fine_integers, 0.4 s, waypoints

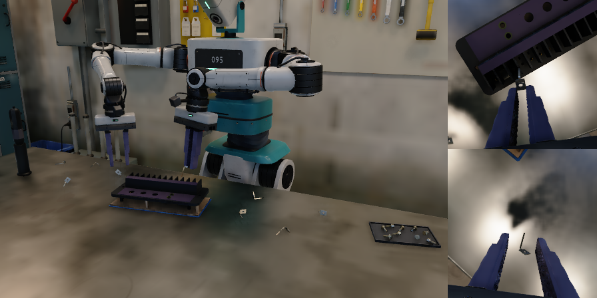R 432 -214 60, 0 2 -100, 76 -65 -1, 40. L 410 89 107, 10 -8 -99, -2 -100 8, 13. Base. Camera 1260 807 495, -78 -55 -29, -57 82 0
43248,-21370,5955,-28347,-13108,-191,4030,41018,8866,10675,30576,-193,1523,1259,0,0,0

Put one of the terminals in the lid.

43235,-21664,4406,-28696,-12728,-12,4030,40917,12156,11663,30960,5456,-9,30,-18,2,0
